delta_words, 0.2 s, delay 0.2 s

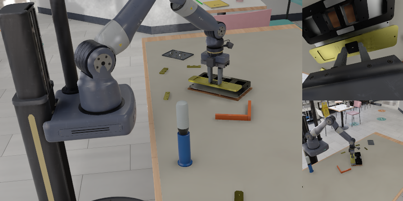R 217 700 1564, -1 100 0, 79 0 -61, 33. Base. Camera 763, -4 44 90, 100 8 0

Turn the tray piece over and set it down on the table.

R down 18 away 1 tipaway 0 close 33 B500500500
